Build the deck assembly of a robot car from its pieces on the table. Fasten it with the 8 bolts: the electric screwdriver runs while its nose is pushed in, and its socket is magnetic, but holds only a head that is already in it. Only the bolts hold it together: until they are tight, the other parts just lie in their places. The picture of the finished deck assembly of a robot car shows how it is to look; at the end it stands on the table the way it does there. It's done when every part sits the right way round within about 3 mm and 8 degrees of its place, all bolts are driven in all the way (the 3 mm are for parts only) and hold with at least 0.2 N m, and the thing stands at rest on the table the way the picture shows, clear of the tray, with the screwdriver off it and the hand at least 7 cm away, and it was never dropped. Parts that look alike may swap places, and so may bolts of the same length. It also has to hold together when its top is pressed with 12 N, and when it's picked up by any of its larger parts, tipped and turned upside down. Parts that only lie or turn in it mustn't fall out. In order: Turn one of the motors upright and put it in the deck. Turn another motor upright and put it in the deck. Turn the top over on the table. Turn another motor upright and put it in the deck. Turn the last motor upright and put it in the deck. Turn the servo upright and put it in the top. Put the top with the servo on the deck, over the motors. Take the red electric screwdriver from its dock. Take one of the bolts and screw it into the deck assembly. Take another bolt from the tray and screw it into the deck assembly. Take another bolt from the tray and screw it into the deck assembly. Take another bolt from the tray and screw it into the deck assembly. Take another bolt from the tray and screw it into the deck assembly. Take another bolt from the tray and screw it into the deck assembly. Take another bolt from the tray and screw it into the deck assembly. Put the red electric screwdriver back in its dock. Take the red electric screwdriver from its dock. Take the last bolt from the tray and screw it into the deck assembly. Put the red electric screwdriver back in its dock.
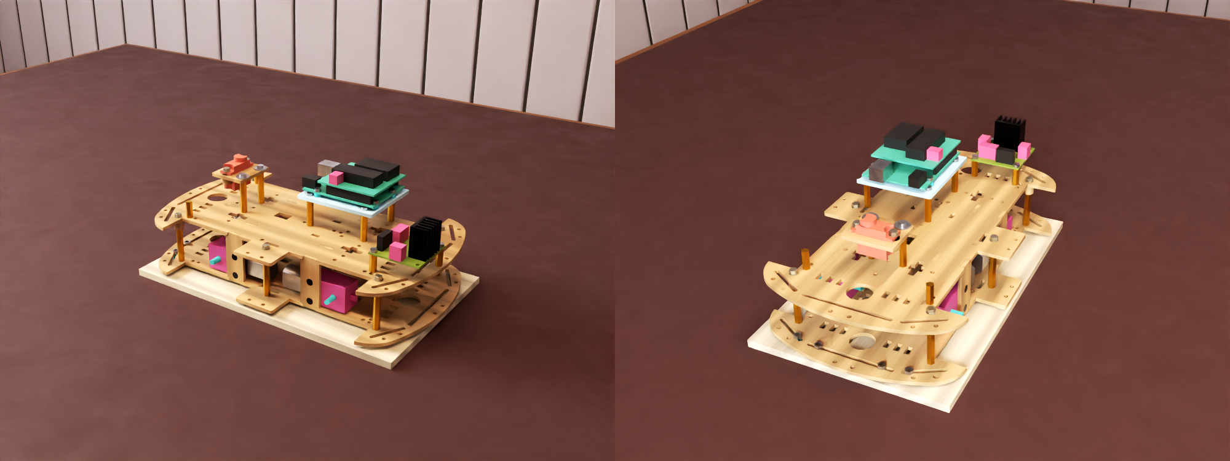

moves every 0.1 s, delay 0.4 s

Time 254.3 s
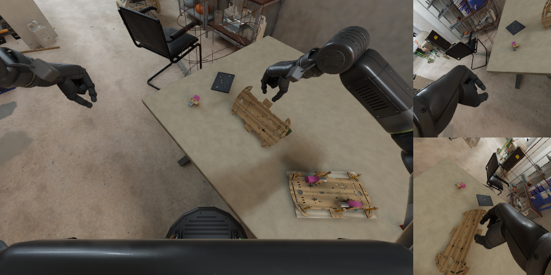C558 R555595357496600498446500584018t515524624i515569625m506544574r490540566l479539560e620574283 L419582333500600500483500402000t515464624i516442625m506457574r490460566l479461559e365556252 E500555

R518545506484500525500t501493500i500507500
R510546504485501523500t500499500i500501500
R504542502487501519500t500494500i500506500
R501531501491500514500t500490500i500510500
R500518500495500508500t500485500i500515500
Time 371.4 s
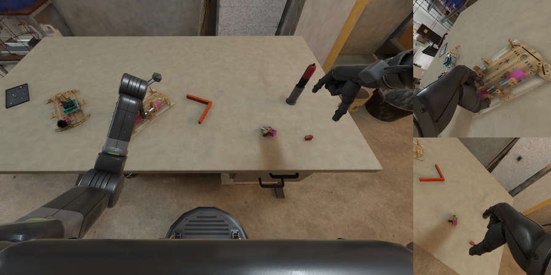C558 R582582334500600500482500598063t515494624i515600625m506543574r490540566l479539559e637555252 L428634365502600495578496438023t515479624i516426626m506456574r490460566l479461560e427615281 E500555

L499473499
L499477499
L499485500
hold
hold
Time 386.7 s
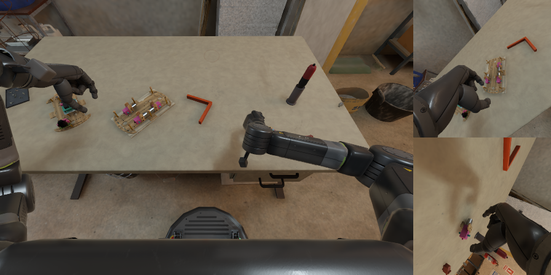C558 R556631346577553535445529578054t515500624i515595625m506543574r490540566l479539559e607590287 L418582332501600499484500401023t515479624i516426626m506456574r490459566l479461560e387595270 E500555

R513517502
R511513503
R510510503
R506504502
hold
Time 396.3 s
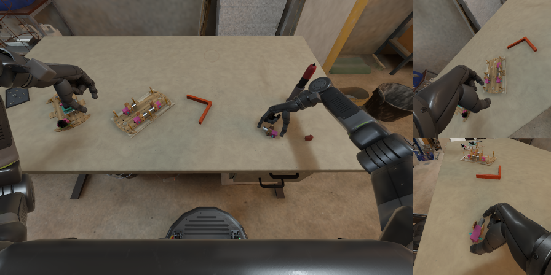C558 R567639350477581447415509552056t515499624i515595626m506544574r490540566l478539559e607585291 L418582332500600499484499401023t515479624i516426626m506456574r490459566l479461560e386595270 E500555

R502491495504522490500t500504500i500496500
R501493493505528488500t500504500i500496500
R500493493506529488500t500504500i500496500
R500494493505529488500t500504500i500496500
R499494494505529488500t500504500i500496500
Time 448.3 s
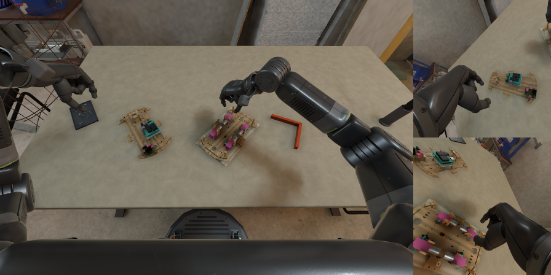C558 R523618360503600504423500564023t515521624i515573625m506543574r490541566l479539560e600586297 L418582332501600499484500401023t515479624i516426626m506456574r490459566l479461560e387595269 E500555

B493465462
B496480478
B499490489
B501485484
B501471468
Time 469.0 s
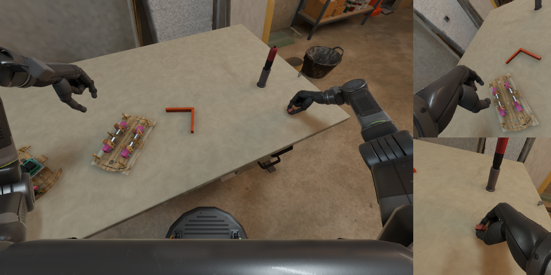C558 R596641377456588483463500593000t515536624i517557625m506544570r491540562l479539557e607583292 L418581332500600499484499401023t515479624i516426626m506456574r490459566l479461560e386594270 E500555

R498492496508500480500i495483493m500500497l500501498
R497495497510500477500i501481492m500501498r500501498
R496496498510500476500t507517494m500501498r499501499l500501499
R496497498510500475500l500501499
R497497498510500475500i497483492r500501499
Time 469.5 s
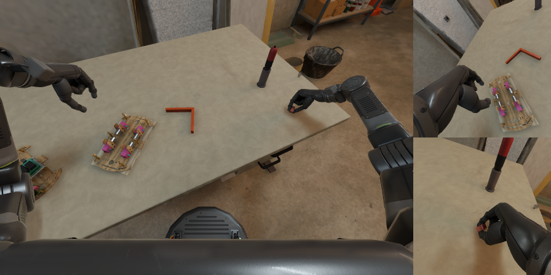C558 R596639377467593486463501593000t509538623i519556625m506544565r490540558l479540553e612582287 L418582331500600499484499401023t515479624i516426626m506456574r490459566l479461560e386595270 E500555

R497499498510500475500r500502499
R497501498510500475500
R497504498510500475500
R497505499510500475500
R497505499510500475500
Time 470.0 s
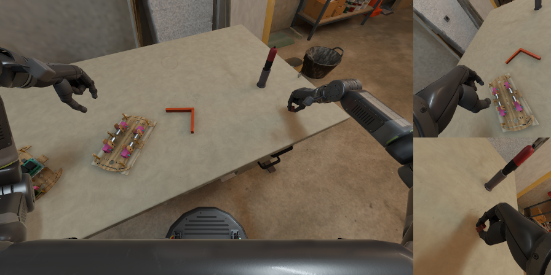C558 R596638377509600503463500593000t508540622i523554625m506545562r490542556l478541551e621579278 L418582332500600499484499401023t515479624i516426626m506456574r490459566l479461560e386595270 E500555

R498505499510500475500
R499506499509499479500
R499507500506499486500
R500506500
hold
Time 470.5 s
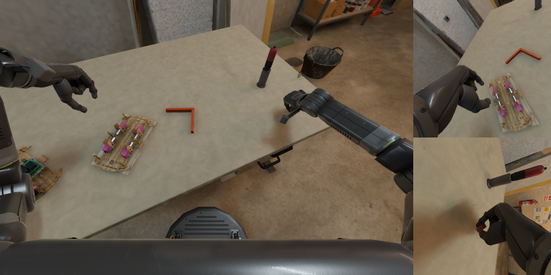C558 R597640377549585519463500593000t507540622i523554625m506545562r490543556l478542551e620583277 L418582332500600499484499401023t515479624i516426626m506456574r490459566l479461560e386595270 E500555

R501503499i497485493
hold
hold
Ri500483492
R501500499
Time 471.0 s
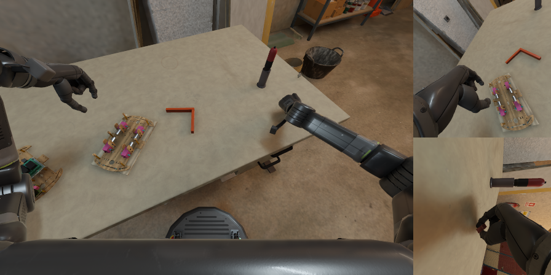C558 R597642378565571527462499593000t506540622i522553625m506545562r490543556l478542551e617587278 L418582332501600499484500401023t515479624i516426626m506456574r490459566l479461560e387595270 E500555

R501500499
R500500499
R500501499
R500502500t510518494
hold
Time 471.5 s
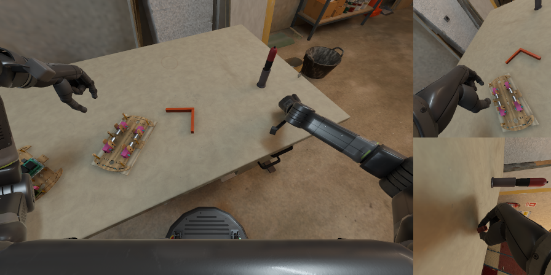C558 R597643377565571527462500593000t505537623i516554625m506545562r490543556l478542551e616588278 L418582332500600499484499401023t515479624i516426626m506456574r490459566l479461560e386595270 E500555

R500502499
Rt509518494
hold
hold
hold
Rt509518494
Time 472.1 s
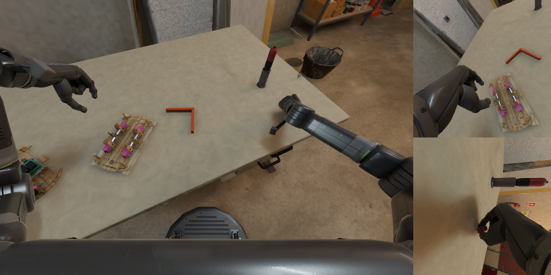C558 R597643377565571527462499593000t505537623i517554625m506545562r490543556l478542551e616588278 L418582332500600499484500401023t515479624i516426626m506456574r490459566l479461560e387595270 E500555

hold
Rt508517494
R500501499
Ri503482492e493516494
Rt508518494
Ri503483492
hold
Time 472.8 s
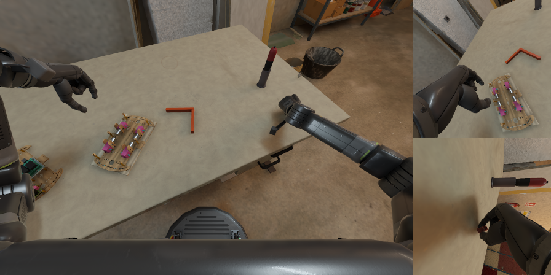C558 R597643377565571527462499593000t505537622i517554625m506545562r490543556l478542551e616588278 L418582332500600499484500401023t515479624i516426626m506456574r490459566l479461560e387595270 E500555

hold
hold
hold
hold
hold
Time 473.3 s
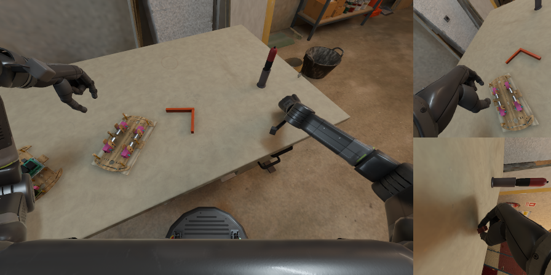C558 R597643377565571527462499593000t503538622i516553625m506545562r490543556l478542551e615592276 L418582332500600499484500401023t515479624i516426626m506456574r490459566l479461560e387595270 E500555

Rt508518494
hold
hold
Rt509517495
hold
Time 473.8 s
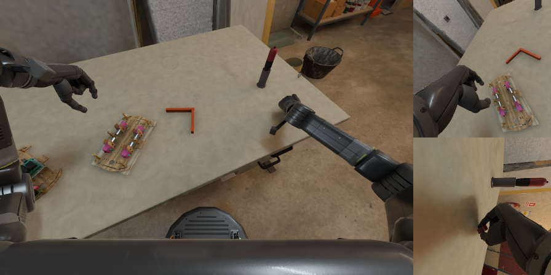C558 R597643377565571527462499593000t503538622i517553625m506545562r490543556l478542551e615592276 L418582332500600499484499401023t515479624i516426626m506456574r490459566l479461560e387595270 E500555

Rt510516495
hold
hold
hold
hold
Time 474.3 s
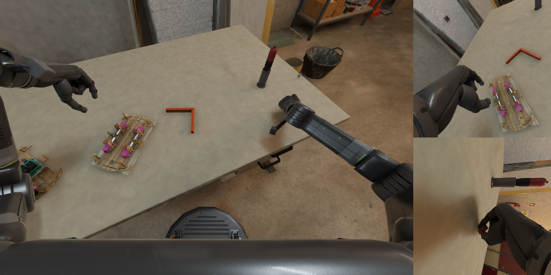C558 R597643377565571527462499593000t502539621i517553624m506545562r490543556l478542551e615592276 L418582332500600499484499401023t515479624i516426626m506456574r490459566l479461560e387595270 E500555

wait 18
Rt509514496i503485493
Rt504506499i501493498
R500503498499500500500t500499500i499501500
Rt500497500i497502500
Rt501498500i499503500
Rt501499500i499504500
Rt501498500i499506501
R501501500t508491502i498515502m500499505r500498504l500499504
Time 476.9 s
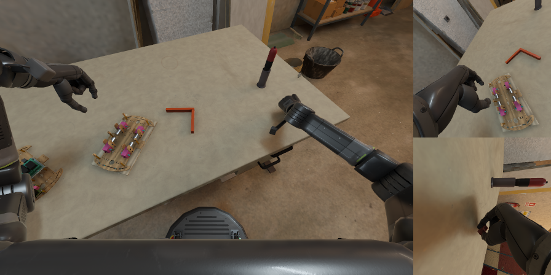C558 R597643377565571527463499593000t500537622i518552624m506545562r490543556l478542551e615592276 L418582332501600499484500401023t515479624i516426626m506456574r490459566l479461560e387595270 E500555

Rt513489502i498518502m500499504r500499503l500499503
Rt511493502i497518502m500499507r500498506l501498506
Rt506498501i498513501m500500504r500499504l500500503
Ri498508501r500500504l500500503
Rt501501500i499505500m500500502r500500502l500500502
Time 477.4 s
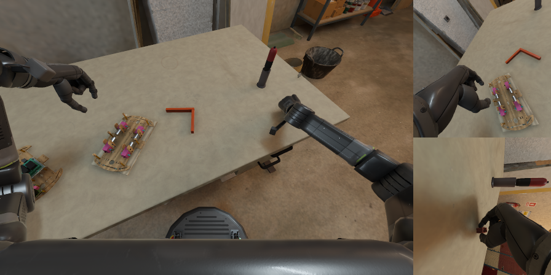C558 R597643377565571527463500593007t505530623i516560624m506544565r490542558l478541553e615592276 L418582332500600499484500401023t515479624i516426626m506456574r490459566l479461560e387595270 E500555

Rt502504500i501499500m500500504r500499503l501499503
Rt502512498i502488498m500500502r500499500l501499500
Rt503519495i503480496m500500497r500500497l501500497
Rt503518494i503480495m500500497r500500497l501500497
Rt501508497i502489497m500500497r500500497l501500497
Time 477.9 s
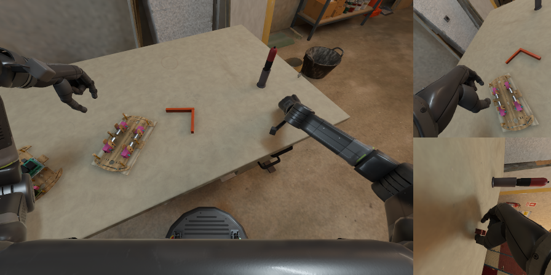C558 R597644377565571527463500593019t513525624i514575625m506543571r490541564l478540558e615592276 L418582332500600499484500401023t515479624i516426626m506456574r490459566l479461560e387595270 E500555

Rt500499501i501499500m500500497r500500497
Rt499491503i499507502m500500497l500500498
Rm500501499r500501499l500501499
Rt500491502i499505502m500500502r500501502l500501501
Rm500500504r500500503l500500503
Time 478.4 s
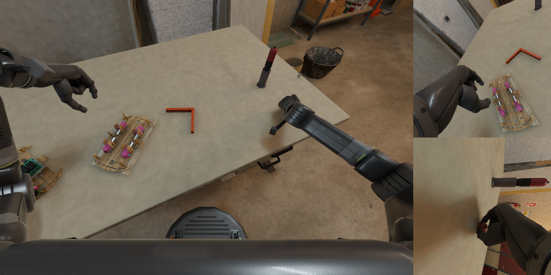C558 R597644377565571527462500593000t516539621i516562623m507543569r490540561l479539555e615592276 L418582332500600499484499401023t515479624i516426626m506456574r490459566l479461560e387595270 E500555

Rm500500504r500500504
R499497499m500500503l500499502
R493488498500501500500m500500502l500500502
R490478497499501502500r500500501
R496474499497501508500t500498500m499500502r500500502l500500502
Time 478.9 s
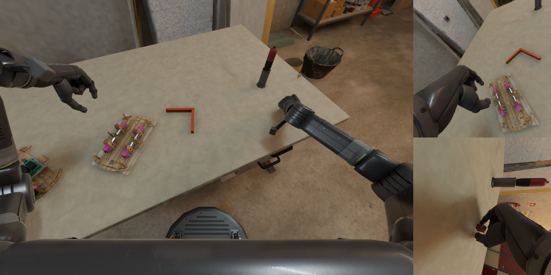C558 R597643377565571527462500593011t515529624i515565625m507543570r490541562l479540556e615592276 L418582332500600499484500401023t515479624i516426626m506456574r490459566l479461560e387595270 E500555

R505475501494500515500
R510481504491500523500t500499500m500500502r500499501
R513487505489500527500
R515490506489500529500
R514490505489500529500
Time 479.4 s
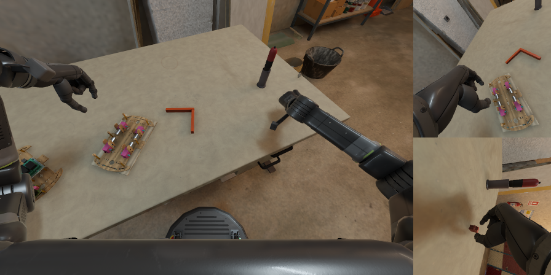C558 R594636376560576524464500593014t515526625i515567626m506543573r490541565l479539559e616590276 L418582332501600499484499401023t515479624i516426626m506456574r490459566l479461560e387595270 E500555

R514491505489500529500
R512491504490500526500
R506494502495500516500
hold
hold
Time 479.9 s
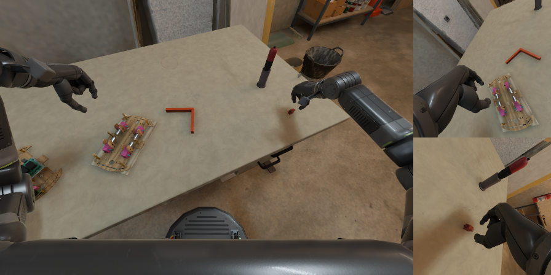C558 R599631378519598507463501593015t515526625i515567626m507543574r490540566l479539560e620581278 L418582332500600499484500401023t515479624i516426626m506456574r490459566l479461560e386595270 E500555

hold
hold
hold
hold
hold
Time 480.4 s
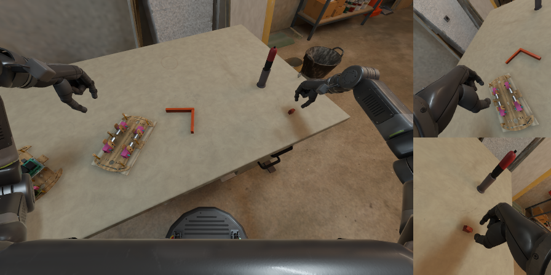C558 R601629379500600500463500593015t515526625i515567626m507543574r490540566l479539560e619580280 L418582332500600499484499401023t515479624i516426626m506456574r490459566l479461560e386595270 E500555

Rt500499500i500502500
Rt500492502i500510502m499501510
Rt500479502i503522502m498511532
Rt500469499i506530499m499540546
Rt500472496i505524497m499553537
Ri506515496m502547516
Rt500492498i503507498m502526502
Rm501512499
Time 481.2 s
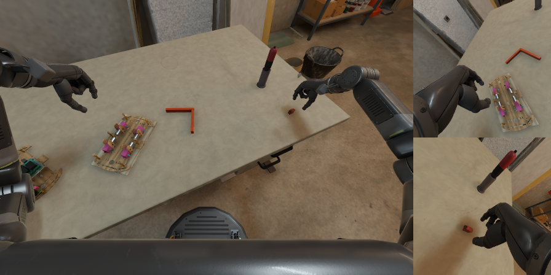C558 R601629379500600500463500593041t515511627i517585628m505548599r490540566l479539560e619580280 L418582332500600499484499401023t515479624i516426626m506456574r490459566l479461560e386595270 E500555

hold
hold
Rt500506501i500494501m500496500
Rm500495500
Rt500508501i500492501m500492500
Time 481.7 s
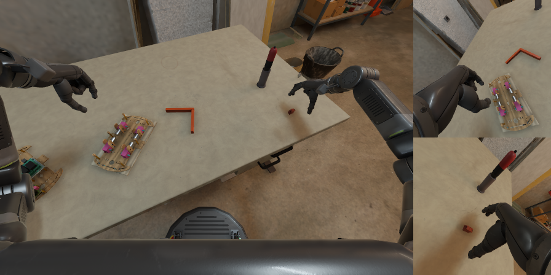C558 R601629379500600500463500593096t515488623i523606624m506606625r490540566l479539560e619580280 L418582332500600499484499401023t515479624i516426626m506456574r490459566l479461560e386595270 E500555

R499498499t500507500i501493500
Rt500509500i501491500m500493500
Rt500506500m500489500
Rt500508500i500493500m500488500
Rt500507500i500494500m500488500
R500498499t500508500i500492500m500494500
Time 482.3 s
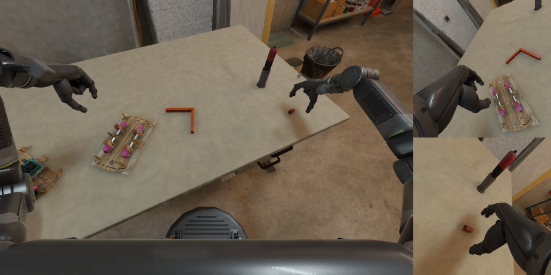C558 R601629379500600500463500593085t515497624i523596625m506598625r490540566l479539560e619580280 L418582332500600499484499401023t515479624i516426626m506456574r490459566l479461560e386595270 E500555

R499498499t500511500i500489500m500492500
Rt500512500i500487500m500493500
R499498499t500511500i500488500m500489500
Rt500509500i500495500m500495500
Rt500502500i500496500m500495500
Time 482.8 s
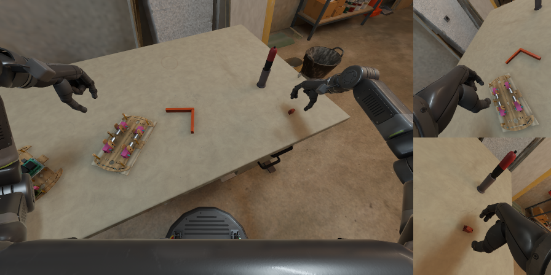C558 R601629379500600500463500593060t515509624i524584625m506582625r490540566l479539560e619580280 L418582332500600499484499401023t515479624i516426626m506456574r490459566l479461560e386595270 E500555

Rt500502500m500496500
Rt500502500i499498500m500498500
Rt501513497i499494499m500494498r500501498l500500498
Rt502522494i499489497m500490496r500500497l501500497
Rt500498501i500501501m500501501r500500501l500500501
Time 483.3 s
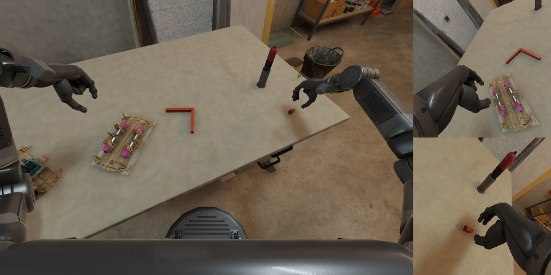C558 R601629379500600500463500593032t515524624i524570625m506572625r490540566l479539560e619580280 L418582332500600499484499401023t515479624i516426626m506456574r490459566l479461560e386595270 E500555

Rl500500502
hold
Ri500502500
hold
hold
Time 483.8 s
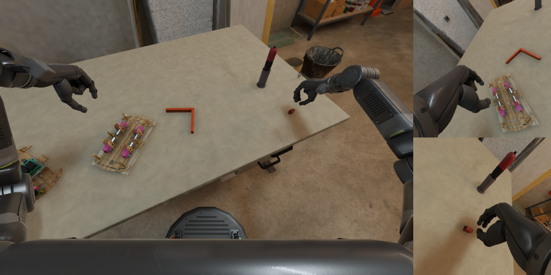C558 R601629379500600500463500593009t516538621i523562624m506563623r490540564l479539558e619580280 L418582332500600499484499401023t515479624i516426626m506456574r490459566l479461560e386595270 E500555

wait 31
Rm500499500
R497503498500498500500
R492511495500494500500
R490517494500493500500
R492519495500494500500t500501500i500499500
R496517497500496500500
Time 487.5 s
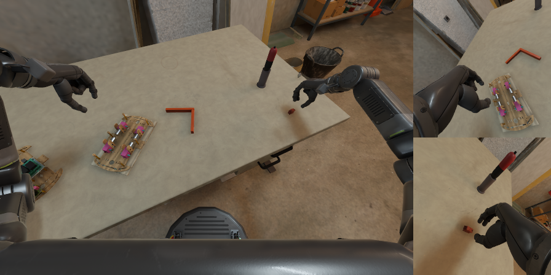C558 R601629379500600500463500593027t515526625i523568626m506568626r490540566l479539560e619580280 L418582332500600499484499401023t515479624i516426626m506456574r490459566l479461560e386595270 E500555

R499515498
R500511499
R500505499
hold
hold
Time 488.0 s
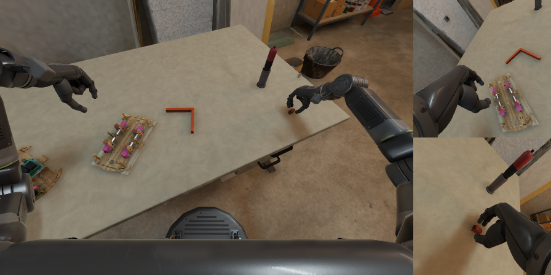C558 R597637377500600500454501589026t515526625i523567625m506568626r490540566l479539560e617583280 L418582332500600499484499401023t515479624i516426626m506456574r490459566l479461560e386595270 E500555

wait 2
Rt500503500i500497500m500497500
Rt500505500i500495500m500494500
Rt500505500i500495500
Rt500505500i500494500m500494500
Rt500505500i500494500m500494500
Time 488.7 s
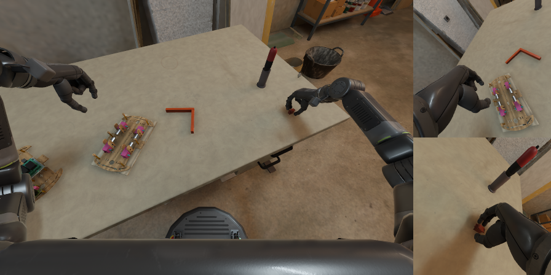C558 R597640377500600500454500589026t515527625i523567625m506568626r490540566l479539560e617585280 L418582332500600499484499401023t515479624i516426626m506456574r490459566l479461560e386595270 E500555

Rt500505500i500494500m500494500
Rt499500500m500494500
Rt500507498i500497499m500497498r500500499l500500499
Rt501514495i499495497m500495496r500500497l500500497
Rt502520493i498493497m500494496l501500497
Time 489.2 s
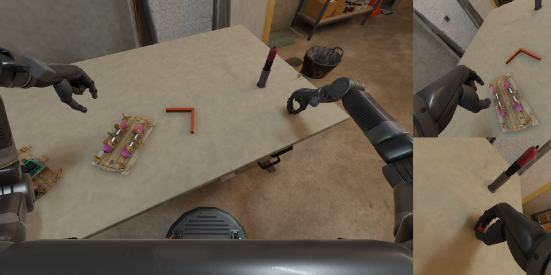C558 R597640377500600500454500589010t515534625i524559626m506559626r490540566l479539560e617585280 L418582332500600499484499401023t515479624i516426626m506456574r490459566l479461560e386595270 E500555

Rm500493496r500500497
Ri498491497m499492496r500500497l501501498
Rt501516494i499490496l500500498
Rr500500497l500500498
Rr500500497l500500498
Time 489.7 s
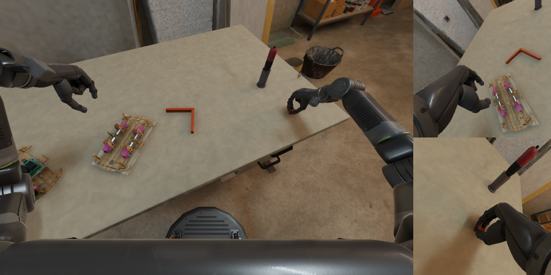C558 R597640377500600500454500589007t516536624i523558626m507557625r490540563l479539557e617585280 L418582332500600499484499401023t515479624i516426626m506456574r490459566l479461560e386595270 E500555

Ri498491497l500501498
Rt502517494r500501498l500501498
Rl500501498
Rr499501498
Rr499501499l500501499
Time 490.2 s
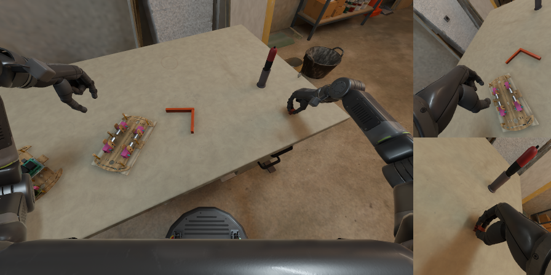C558 R597640377500600500454500589007t515536624i524557625m506557625r491540559l479540554e617585280 L418582332500600499484499401023t515479624i516426626m506456574r490459566l479461560e386595270 E500555

hold
Rr500502499
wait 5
Ri498490496
hold
hold
hold
hold
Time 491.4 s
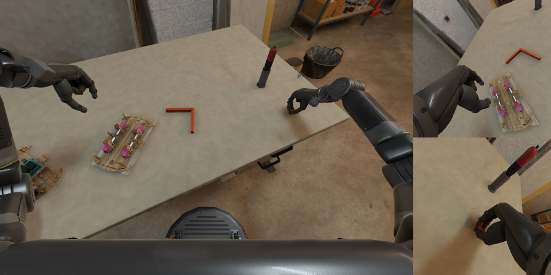C558 R597640377500600500454500589007t515536624i524557626m506557625r490543556l478542551e617585280 L418582332500600499484499401023t515479624i516426626m506456574r490459566l479461560e386595270 E500555

hold
hold
Rm500492497
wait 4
Rt503517494
hold
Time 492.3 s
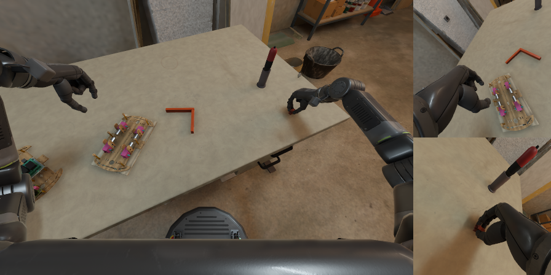C558 R597640377500600500454500589007t515536624i523557625m506557626r490543556l478542551e617585280 L418582332500600499484499401023t515479624i516426626m506456574r490459566l479461560e386595270 E500555

hold
hold
Rt502517494
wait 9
Rm499492496
hold
hold
hold
hold
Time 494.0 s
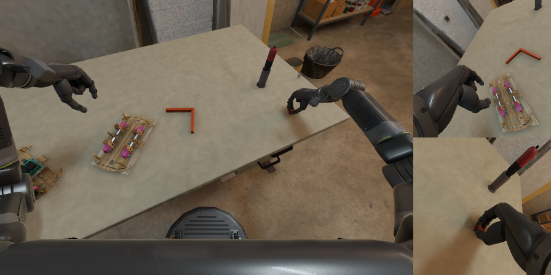C558 R597640377500600500454500589007t516536624i523557625m506557625r490543556l478542551e617585280 L418582332500600499484499401023t515479624i516426626m506456574r490459566l479461560e386595270 E500555

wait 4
Rt501517494
hold
hold
hold
R500497499
R499490500
R499482500
